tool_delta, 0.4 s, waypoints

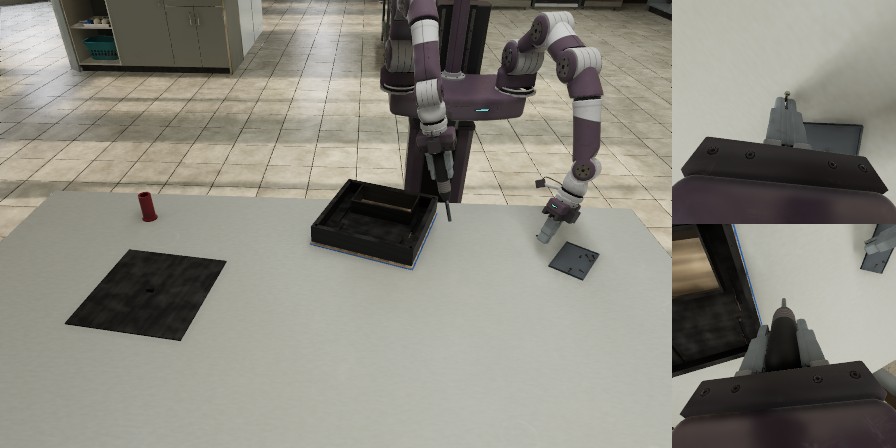R 292 635 1176, 25 96 -9, 90 -27 -34, 34. L 601 821 1130, -30 95 -9, 80 31 51, 2. Base. Camera 877, 0 56 83, 100 0 0

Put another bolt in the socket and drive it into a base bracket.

R508509505496501505491 L507492501504501491499 B500501500
